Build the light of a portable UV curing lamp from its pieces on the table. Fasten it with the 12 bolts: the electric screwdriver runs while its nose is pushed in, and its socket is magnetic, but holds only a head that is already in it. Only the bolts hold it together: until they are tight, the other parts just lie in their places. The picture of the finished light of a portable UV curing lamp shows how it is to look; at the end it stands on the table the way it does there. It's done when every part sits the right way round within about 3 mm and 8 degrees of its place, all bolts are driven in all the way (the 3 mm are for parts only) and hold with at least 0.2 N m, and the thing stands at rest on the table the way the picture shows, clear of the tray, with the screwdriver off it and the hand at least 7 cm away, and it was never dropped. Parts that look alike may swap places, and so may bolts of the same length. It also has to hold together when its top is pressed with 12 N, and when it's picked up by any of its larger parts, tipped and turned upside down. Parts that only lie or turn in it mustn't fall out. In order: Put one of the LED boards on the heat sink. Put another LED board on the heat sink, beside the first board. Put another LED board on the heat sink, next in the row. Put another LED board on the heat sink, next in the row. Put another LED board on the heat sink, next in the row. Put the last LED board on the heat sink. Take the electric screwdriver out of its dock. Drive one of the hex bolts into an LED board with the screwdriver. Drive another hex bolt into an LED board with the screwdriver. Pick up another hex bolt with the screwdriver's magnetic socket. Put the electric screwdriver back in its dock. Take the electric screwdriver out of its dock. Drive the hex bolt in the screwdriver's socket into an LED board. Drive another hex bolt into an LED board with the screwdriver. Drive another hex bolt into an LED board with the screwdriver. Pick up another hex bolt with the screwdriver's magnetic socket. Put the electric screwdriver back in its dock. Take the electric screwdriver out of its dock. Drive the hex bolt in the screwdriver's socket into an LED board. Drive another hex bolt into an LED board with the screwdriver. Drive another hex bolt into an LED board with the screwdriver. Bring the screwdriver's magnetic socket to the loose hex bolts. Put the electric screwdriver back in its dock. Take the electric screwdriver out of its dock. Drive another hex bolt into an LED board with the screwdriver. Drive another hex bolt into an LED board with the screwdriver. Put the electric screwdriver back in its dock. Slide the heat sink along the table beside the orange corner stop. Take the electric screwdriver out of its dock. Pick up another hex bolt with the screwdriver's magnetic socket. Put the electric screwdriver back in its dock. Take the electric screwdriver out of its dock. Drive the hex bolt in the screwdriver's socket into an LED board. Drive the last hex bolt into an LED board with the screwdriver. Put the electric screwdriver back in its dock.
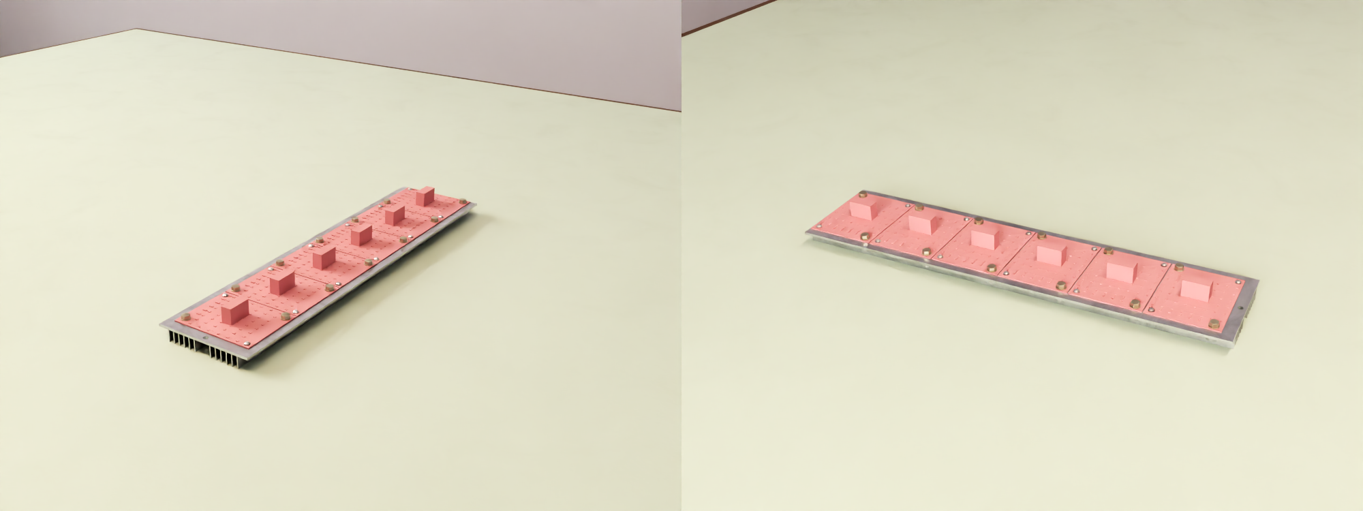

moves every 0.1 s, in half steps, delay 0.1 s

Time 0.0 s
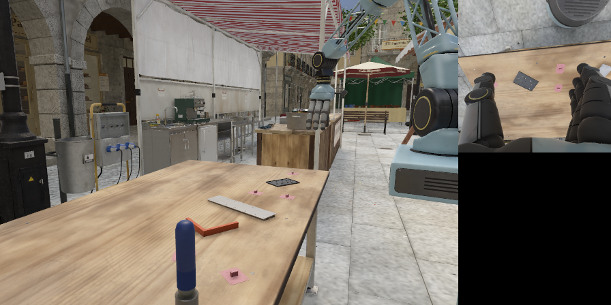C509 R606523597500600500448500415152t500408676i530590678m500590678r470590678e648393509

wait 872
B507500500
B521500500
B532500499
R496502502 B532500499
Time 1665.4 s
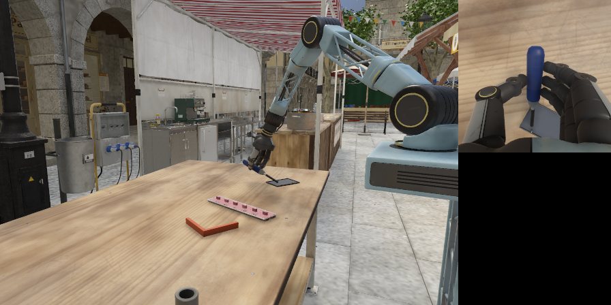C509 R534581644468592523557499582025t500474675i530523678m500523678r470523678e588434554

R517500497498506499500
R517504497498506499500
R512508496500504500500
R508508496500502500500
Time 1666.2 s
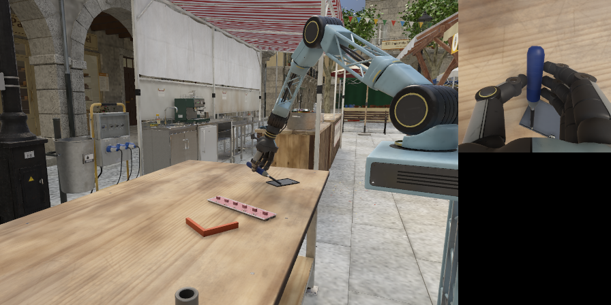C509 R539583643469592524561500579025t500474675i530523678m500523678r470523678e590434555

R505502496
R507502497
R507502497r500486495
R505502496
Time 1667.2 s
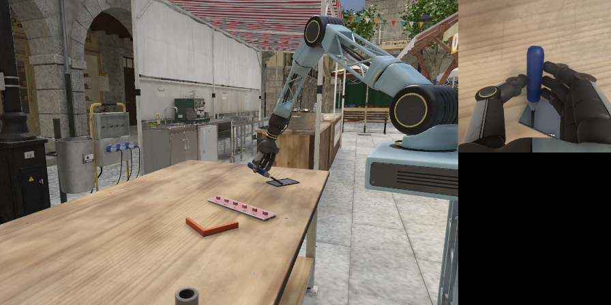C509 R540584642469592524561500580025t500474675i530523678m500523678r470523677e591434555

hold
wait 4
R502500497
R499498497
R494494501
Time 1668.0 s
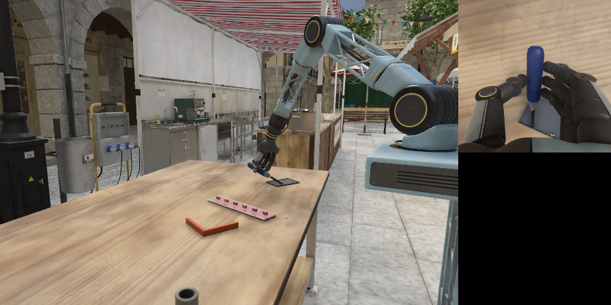C509 R540584642469592524561500580025t500474675i530523678m500523678r470523677e591434555

R489490505
R482484512
R480482516
R484486513
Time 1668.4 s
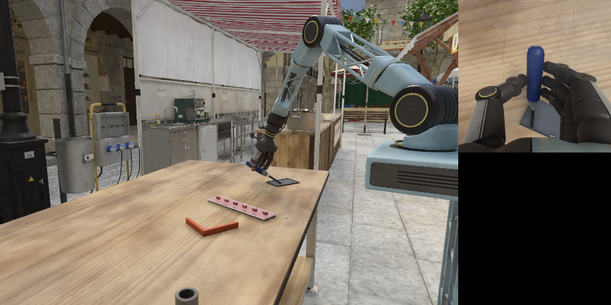C509 R537582644469592524561500579025t500474675i530523678m500523678r470523677e589434554

R488490511
R494494506
hold
R500496500
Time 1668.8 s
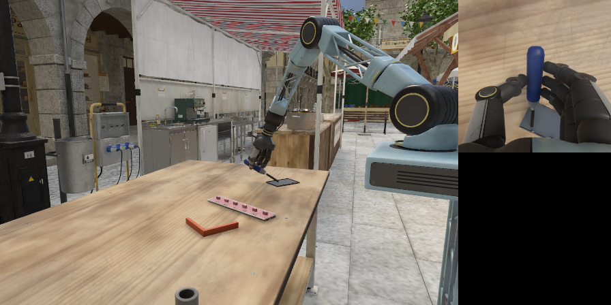C509 R535581646469592524561500579025t500474675i530523678m500523678r470523677e587435554

hold
hold
R501498498
Ri500486495
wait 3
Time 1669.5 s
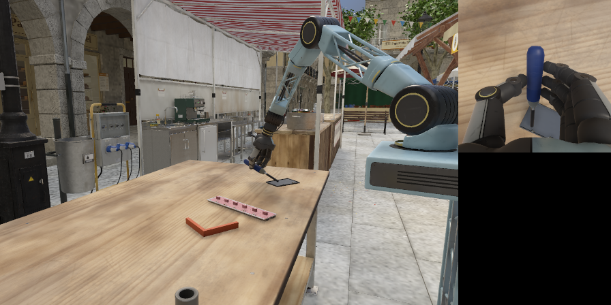C509 R535580646469592524561500579025t500474675i530523678m500523678r470523677e587435554

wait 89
Rr500486495
hold
hold
hold
hold
hold
hold
hold
hold
hold
R499498497500498500500
R496498488500490500500
R493498474500480500500
R490496457500468500500
R487494444500458500500
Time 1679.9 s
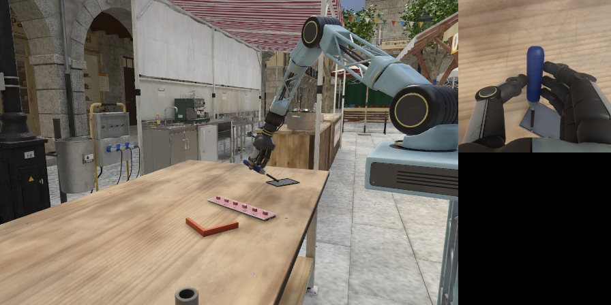C509 R534580643467592522555500584025t500474675i530523678m500523678r470523677e589434554

R487492436500450500500
R490494431497446501500
R496498430497444501500
R501500429497442501500
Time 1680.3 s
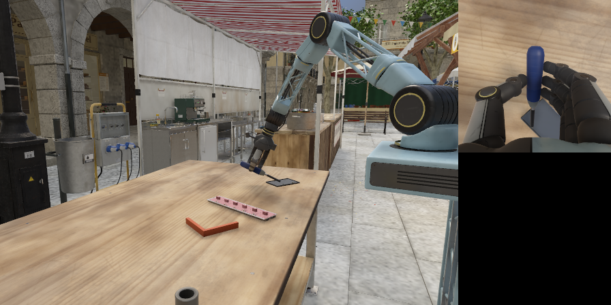C509 R531580629462592509522499597025t500474675i530523678m500523678r470523677e597431556

R505498431497442501500
R512496434498444499500
R518498436500444500500
R525500437499444502500
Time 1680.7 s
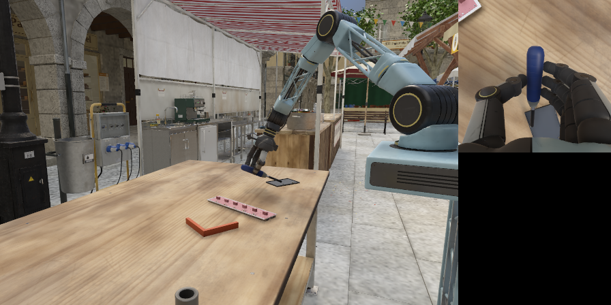C509 R532580614462592493480500598025t500474675i530523678m500523678r470523677e604430557

R532500437497444501500
R537496436498444499500
R544494440498444499500
R548498445498442499500
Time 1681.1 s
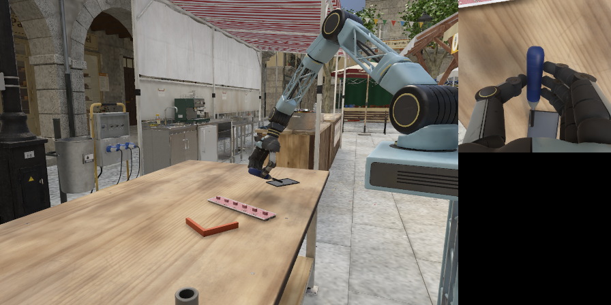C509 R539580600468592478442499582025t500474675i530523678m500523678r470523677e610429558

R554502454498444499500
R559500457498444499500
R565498464498444499500
R566498469498444499500
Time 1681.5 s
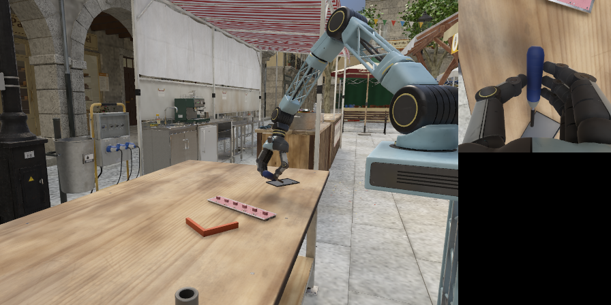C509 R550580589479592467414499551025t500474675i530523678m500523678r470523677e614427558

R566496476497444498500
R566494483499442497500
R569496490499442497500
R573498495499444497500
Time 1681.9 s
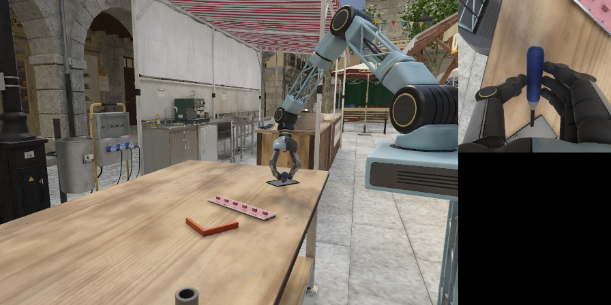C509 R564579584495592461401499511025t500474675i530523678m500523678r470523677e617426558

R574500501499446497500
R570500506499446497500
R561500509501452498500
R549498509501462498500
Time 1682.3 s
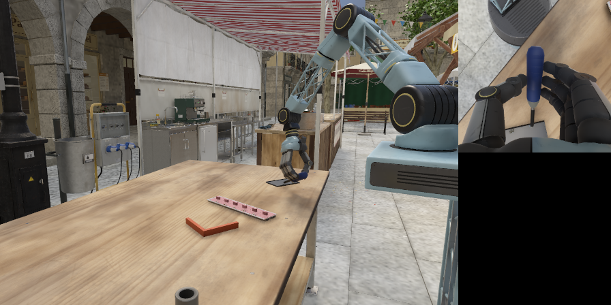C509 R580579584511592462404500471025t500474675i530523678m500523678r470523677e620425557

R534500506499474497500
R517502504499486497500
R506502502
Ri500486494
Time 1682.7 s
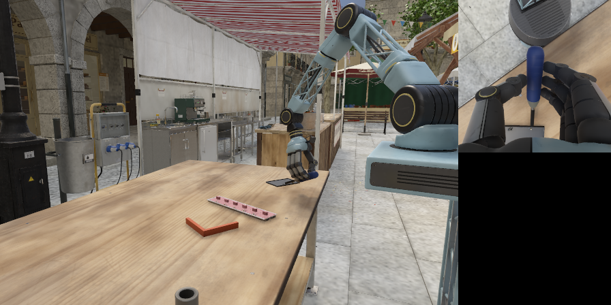C509 R587580585520591465412500452025t500474675i530523678m500523678r470523677e621425557

hold
Rr500487496
Ri500486495
R500498500502500501500
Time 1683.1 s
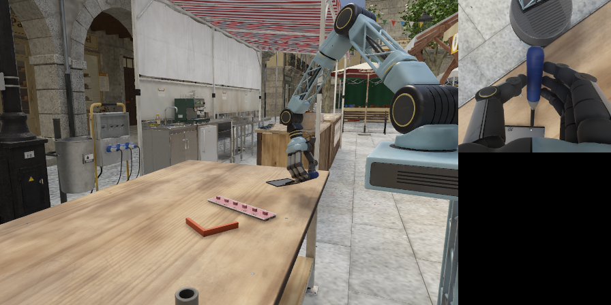C509 R588580585520591465413500451025t500474675i530523677m500523677r470523677e621425557

hold
Rr500486495
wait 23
Ri500487496
hold
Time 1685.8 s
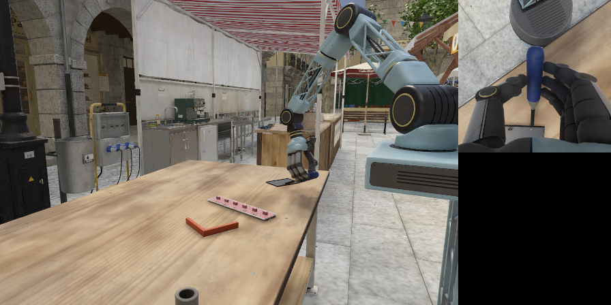C509 R588580585520592465413500451025t500474675i530523677m500523677r470523678e621425557

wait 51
Rm500487496
Rr500485495
hold
hold
Rr500486495
hold
hold
hold
Ri500487496
hold
hold
hold
hold
hold
hold
hold
hold
hold
hold
hold
hold
hold
hold
hold
hold
hold
hold
hold
hold
hold
hold
hold
hold
hold
hold
hold
hold
hold
hold
hold
hold
hold
hold
hold
hold
hold
hold
hold
hold
hold
hold
hold
hold
Ri500488496
hold
hold
hold
hold
hold
hold
hold
hold
hold
hold
hold
hold
hold
hold
Rr500485494
hold
hold
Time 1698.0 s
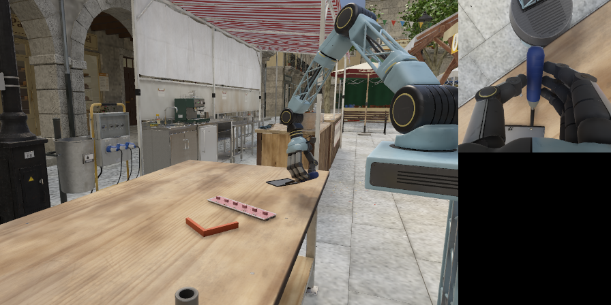C509 R588580585520592465413500451025t500474675i530523677m500523678r470523678e621425557

Rr500486495
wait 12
Ri500488497
hold
hold
hold
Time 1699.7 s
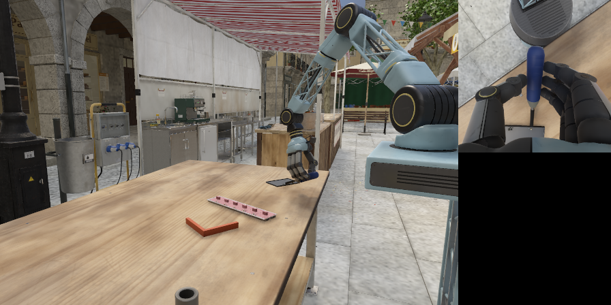C509 R588580585520592465413500451025t500474675i530523678m500523678r470523677e621425557

hold
hold
Ri500487496
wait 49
Ri500487495
hold
hold
hold
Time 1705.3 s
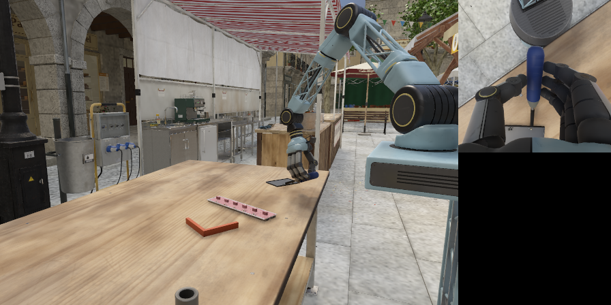C509 R588580585520592465413500451025t500474675i530523678m500523678r470523677e621425557

Ri500487496
hold
R499498502
R498500506
R497502512
R493504517502502501500
R493504517
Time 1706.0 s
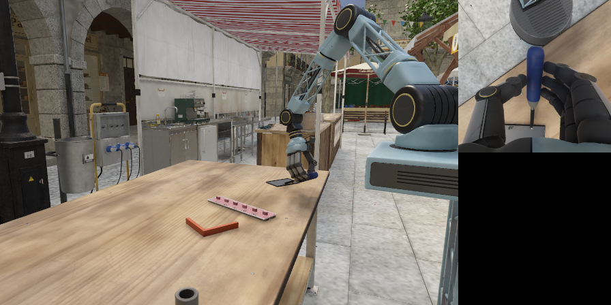C509 R587581587520592465413500451025t500474675i530523678m500523678r470523677e621426558

R495504516
R496504514502500501500
R496502509
R496502507
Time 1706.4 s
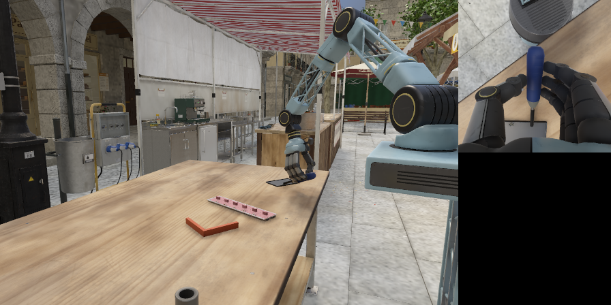C509 R586582590519592466412500452025t500474675i530523678m500523678r470523677e620428559

R494502506
R494504506m500487495
R494502506
R496500507
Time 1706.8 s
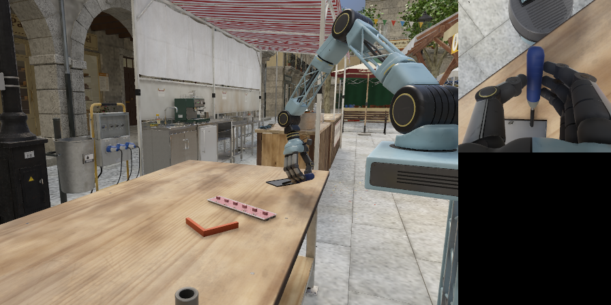C509 R585583592519592466412500452025t500474675i530523678m500523677r470523677e620429560

R496498507
R496498507
R496498507
R496498507
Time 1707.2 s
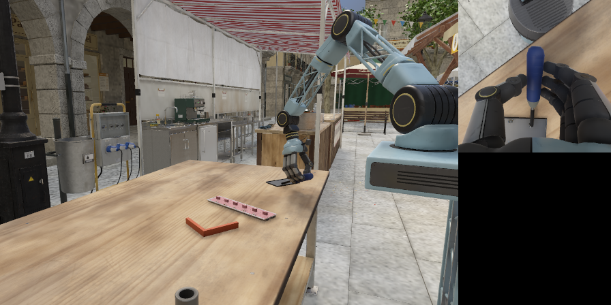C509 R584583593519592466412500452025t500474675i530523678m500523677r470523677e619430561

R497500505
R499498502
R502494497
R507490490
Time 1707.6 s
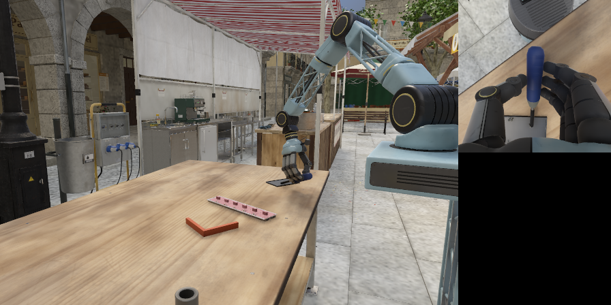C509 R584583594519592466412500452025t500474675i530523678m500523677r470523677e619431561

R509486482
R511486483
R509488487
R505494492
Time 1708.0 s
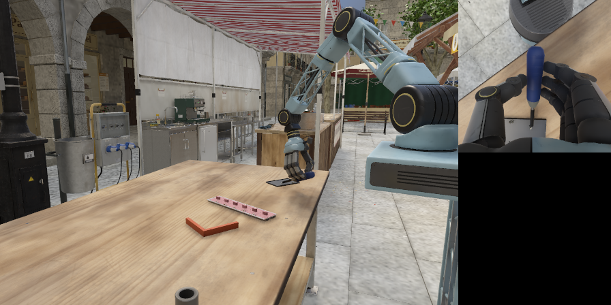C509 R586581591519592466412500452025t500474675i530523678m500523677r470523677e620427559

hold
hold
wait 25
Rm500487496r500487496
hold
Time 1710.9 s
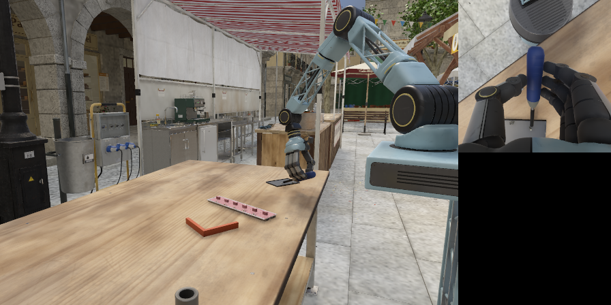C509 R586580590519592466412500452025t500474675i530523678m500523677r470523677e620427559

hold
hold
Rr500486495
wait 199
Rt500523491
hold
hold
hold
hold
hold
hold
hold
hold
hold
hold
hold
hold
hold
hold
hold
hold
hold
hold
hold
hold
hold
hold
hold
hold
hold
hold
hold
hold
hold
hold
hold
hold
hold
hold
hold
hold
hold
hold
hold
hold
hold
hold
Rr500485495
hold
hold
R500496500
R500494500
R498484496
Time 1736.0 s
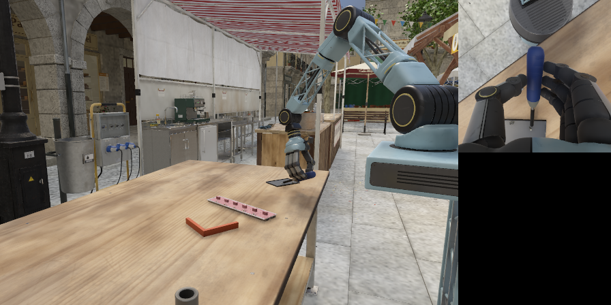C509 R586580590519592466412500452025t500474675i530523678m500523678r470523678e620427559

R497468491
R497446483498500499500
R493424474
R487408465497500498500
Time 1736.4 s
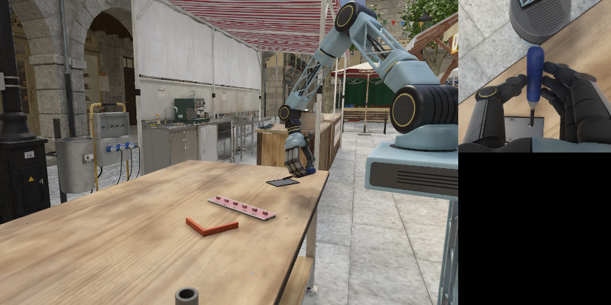C509 R585574588519592466412500452025t500474675i530523678m500523678r470523678e621422555

R480400458495500497500
R472412448492500495500
R467432438487500494500
R459450428484500492500
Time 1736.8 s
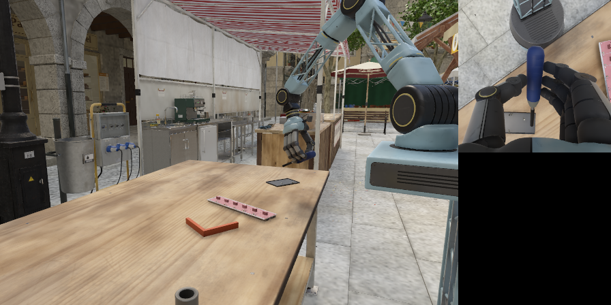C509 R582555579521591463412501452025t500474675i530523678m500523678r470523678e621410543

R453464419481500490500
R451472410479500488500
R452474406479500488500
R453474404479500488500
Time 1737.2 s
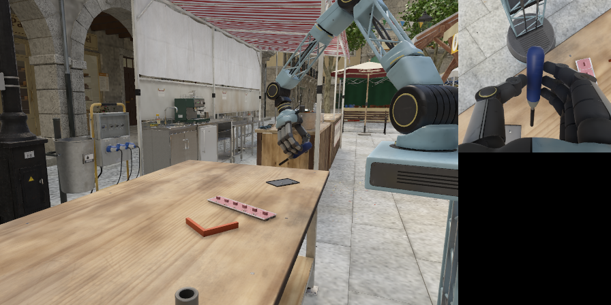C509 R572546562527584452412501452025t500474675i530523678m500523678r470523678e616408539

R452478406478502490500
R449480409478502490500
R449480414478500490500
R451480415479500488500
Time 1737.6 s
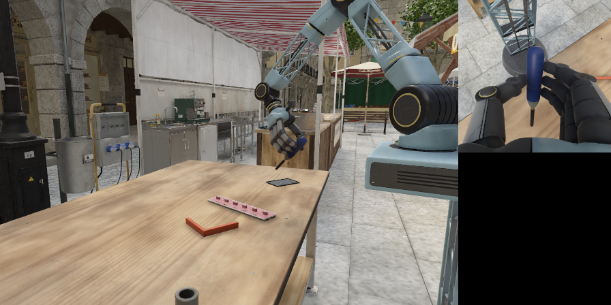C509 R562541542533574441412501452025t500474675i530523678m500523678r470523678e608408537

R452480416477502487500
R455482415477502487500
R452486416478500490500
R449490414478500490500
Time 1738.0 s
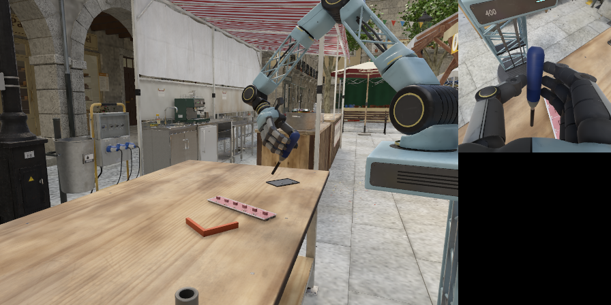C509 R552536523539560430412501452025t500474675i530523678m500523678r470523678e600412538

R447492413479502488500e457536517
R448492415479502488500
R448490418479502491500
R446490419479502491500
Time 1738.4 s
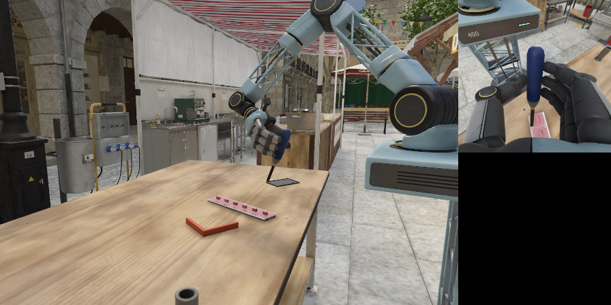C509 R542534505543546422412501452025t500474675i530523678m500523678r470523678e590419541

R444490418481502490500
R445496413482500491500
R447498410486500493500
R450498405489502495500
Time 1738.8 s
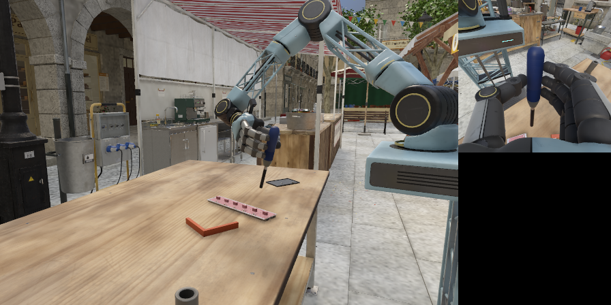C509 R530532487546532417412501452025t500474675i530523678m500523678r470523678e579427542

R455496401491502496500
R457496402492502497500
R456498404492502497500
R457500405492504497500r500486495
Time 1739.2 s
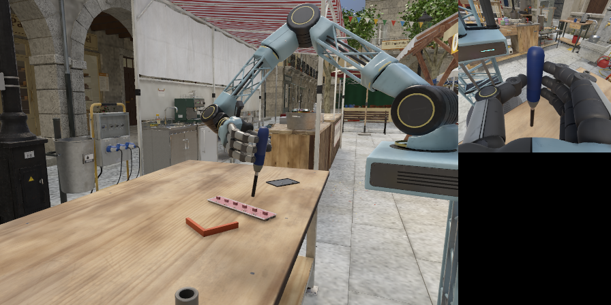C509 R520531466547524415413501451025t500474675i530523678m500523678r470523678e568432538

R458498403493504496500
R458496400495502497500
R454498398494502498500
R453498397492502497500
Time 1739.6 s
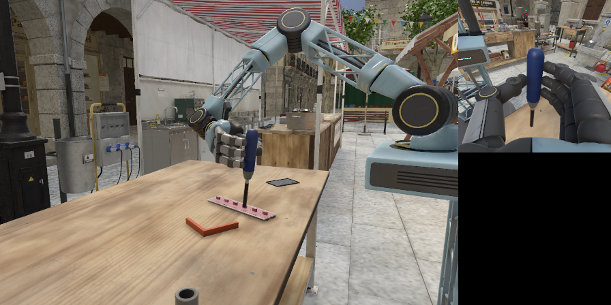C509 R511531445548519414412501452025t500474675i530523678m500523678r470523678e557438533

R453500400493502496500
R455502401493502496500e446534458
R456502399492504497500
R458500396494504498500
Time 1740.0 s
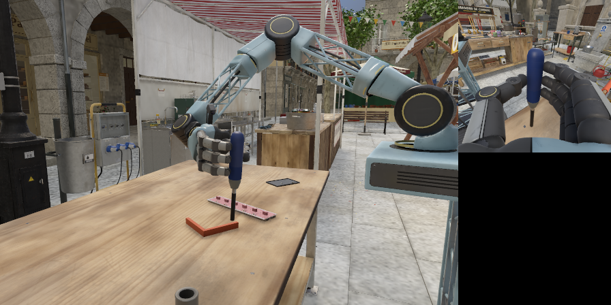C509 R501530423548513413413502452025t500474675i530523678m500523678r470523678e545446524

R458500396494502498500
R458500396492502497500
R459502402493502496500
R460504404493504496500
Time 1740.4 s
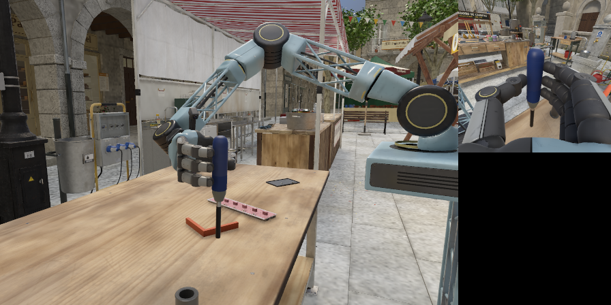C509 R492531401548508413412501452025t500474675i530523678m500523678r470523677e534454514

R460504404494504498500e456542443
R462504405494502498500i500486495
R464506412495502497500
R472508429
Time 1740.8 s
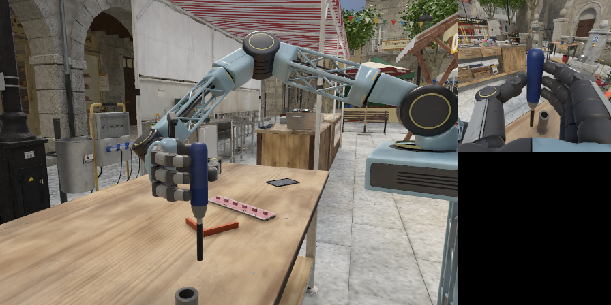C509 R484531381548503412412501452025t500474675i530523678m500523678r470523677e524464502

R480510454
R490510475
R495506489
R498502496
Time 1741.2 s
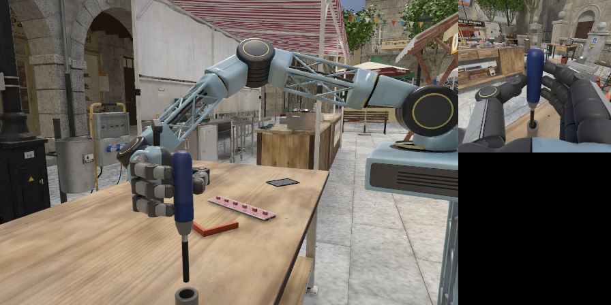C509 R479533370548501412412501452025t500474675i530523678m500523678r470523677e520470494

hold
hold
hold
hold
R502498501498500499500
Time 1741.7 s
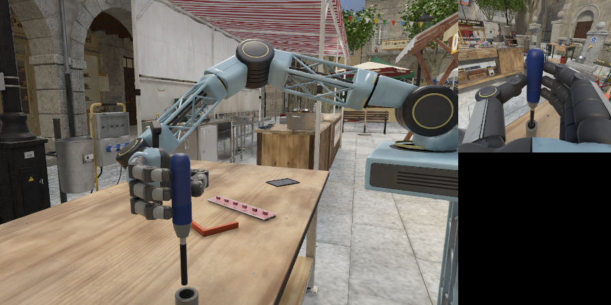C509 R479534369547501412412501453025t500474675i530523678m500523678r470523677e520470494

hold
hold
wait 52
R501500498
R502504497502500501500
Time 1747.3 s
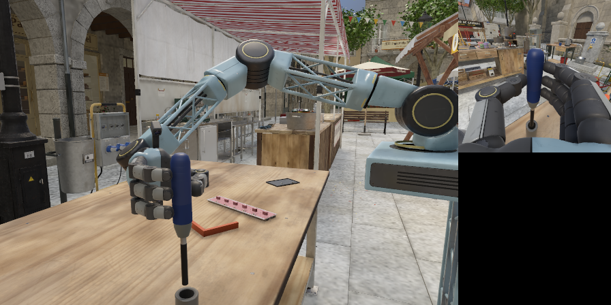C509 R479534369547500412412501453025t500474675i530523678m500523678r470523677e520471494

R505516492501500503500
R509532489
R505554492
R502568497
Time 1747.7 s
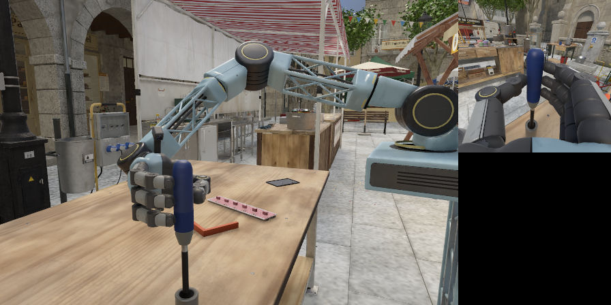C509 R480538367547501412412500453025t500474675i530523678m500523678r470523677e519473493

R501574503
R500572507e488546492
R501558506
R503542499
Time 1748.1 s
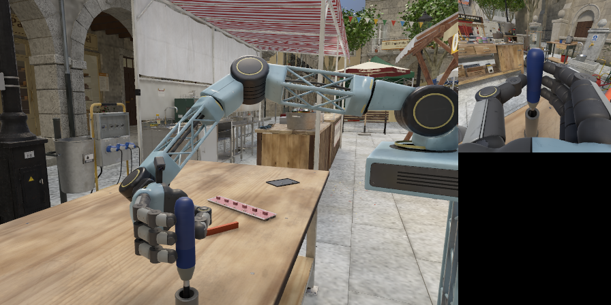C509 R480553368547501412412500453025t500474675i530523678m500523678r470523677e516483491

R502528497
R501520498
R501512498
hold
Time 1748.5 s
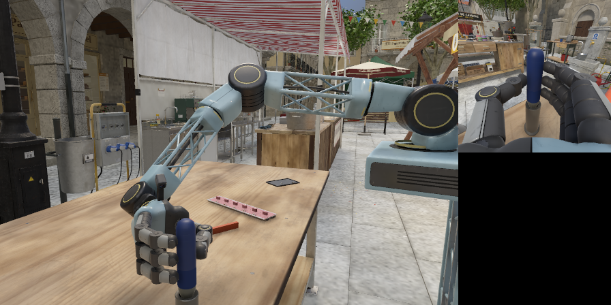C509 R480561367547501412412500453025t500474675i530523678m500523678r470523677e515489490

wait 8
R500504500t500519493i500489496m500490496r500489496
Rt500507498i500496499m500496499r500496499
Rt500499500i500501500m500501500r500501500
hold
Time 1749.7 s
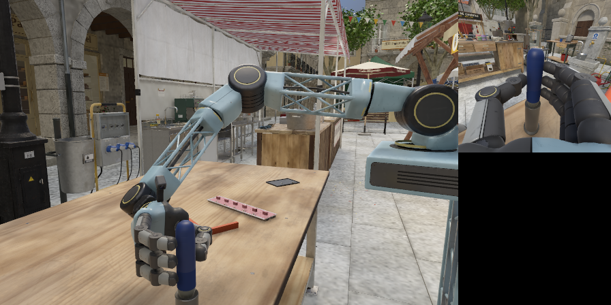C509 R480561367547501412412500453026t500474675i530523678m500523677r470523677e515489490

Ri500501500m500501500r500501500
Rt500499500m500501500r500501500
Rt500498500i500502500m500502500r500502500
Rt500493500i500507500m500507500r500507500
